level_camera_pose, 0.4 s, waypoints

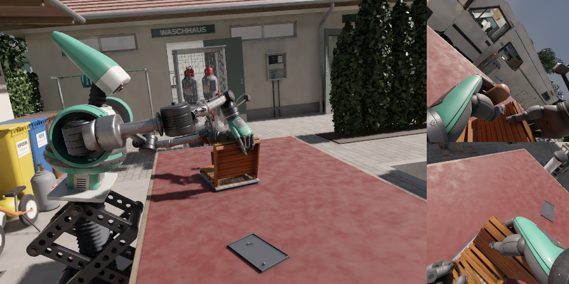R 105 311 1189, -1 93 37, 54 32 -78, 0, tips 23 43 125, 20 66 123, 3 50 126, -12 53 120, -28 103 103. L 103 282 1285, 37 0 -93, -93 0 -37, 16, tips 15 -32 124, 21 -63 126, 4 -63 125, -13 -63 121, -28 -66 109. Base. Camera 481, -2 22 97, 100 9 0
R526578547499593537554532422000t500500500i500500500m500500500r500500500l500500500 L526571571537500407407500463016t500500500i500500500m500500500r500500500l500500500 B500500500

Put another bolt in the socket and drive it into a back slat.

R526578547501595532554527420000t499545472i501490498m502485492 L526571572537500407407500463016i500500499l500501500
